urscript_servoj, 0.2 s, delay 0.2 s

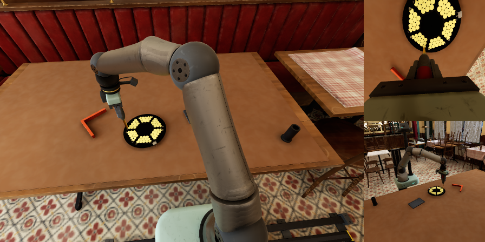R joints -13 40 35 80 -21 65 -54, 520 355 134, -2 6 -100, -97 -24 0, 30. Torso joints 405. Base. Camera 9 141 652, 63 -7 -77, -12 -99 0
servoj([-0.2293, 0.6995, 0.6148, 1.4041, -0.3604, 1.1340, -0.9408])
rq_move(186)
set_torso([0.405])
set_base([0.000, 0.000, 0.0000])

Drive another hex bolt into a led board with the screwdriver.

servoj([-0.2324, 0.7066, 0.6116, 1.4076, -0.3640, 1.1239, -0.9382])
rq_move(255)
set_base([0.000, 0.000, 0.0001])
